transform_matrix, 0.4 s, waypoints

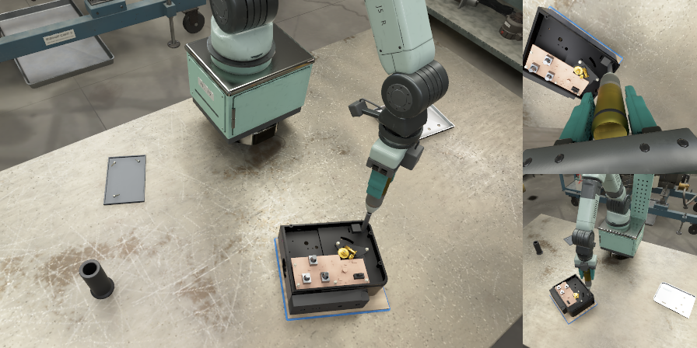R 459 -7 234, 10 3 -99, -29 96 0, 42. Camera 662 -489 829, -46 40 -80, 57 82 8
matrix: -0.950 -0.294 0.102 0.459 -0.292 0.956 0.031 -0.007 -0.106 -0.001 -0.994 0.234; gripper: 0.042

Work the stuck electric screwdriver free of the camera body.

matrix: -0.709 -0.701 0.078 0.460 -0.701 0.712 0.037 -0.006 -0.082 -0.028 -0.996 0.224
